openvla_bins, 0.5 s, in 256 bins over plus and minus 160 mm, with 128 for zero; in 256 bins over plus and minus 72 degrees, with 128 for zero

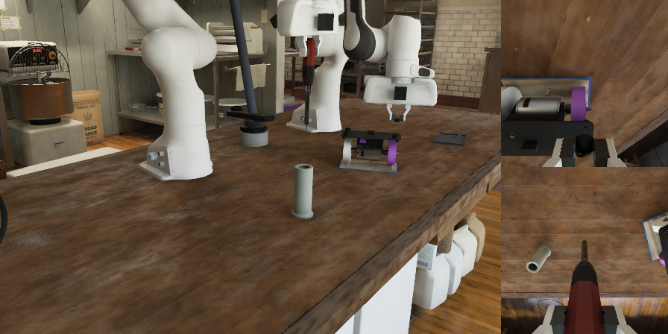R 136 -270 1040, 0 95 31, 65 -23 72, 27. L 428 -148 1303, -5 99 11, 96 8 -26, 14. Camera 396, 0 -95 -30

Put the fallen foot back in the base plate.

128 128 128 128 128 128 0 125 146 117 128 128 128 37
